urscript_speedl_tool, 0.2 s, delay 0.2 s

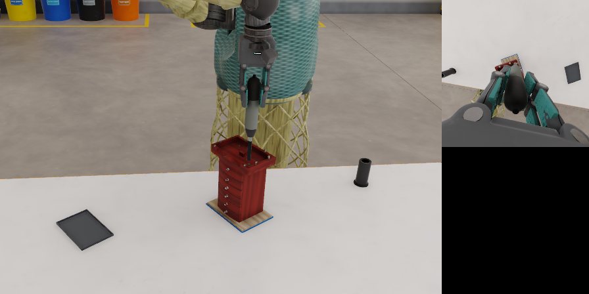R 91 452 1072, 0 100 -1, -100 0 -4, 30. Base. Camera 854, 1 49 87, 100 -3 0

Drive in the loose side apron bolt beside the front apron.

speedl(in_tool([-0.001, -0.025, 0.023, 0.00, 0.00, 0.00]), a=5)
rq_move(255)
set_base([0.000, 0.000, 0.00])
